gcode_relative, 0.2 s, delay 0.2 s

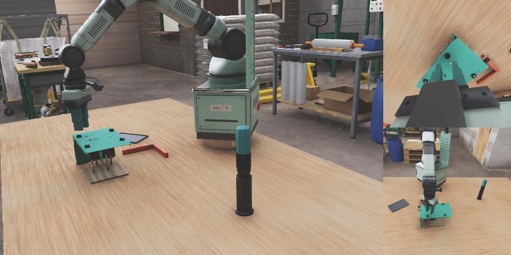R 407 364 164, 0 0 -100, 10 -100 0, 27. Camera -294 1335 479, 30 -91 -29, -95 -30 -5

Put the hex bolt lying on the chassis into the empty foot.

G91 G1 X-22.4 Y2.9 Z5.8 A0.1 B-0.1 C7.1 S24.4
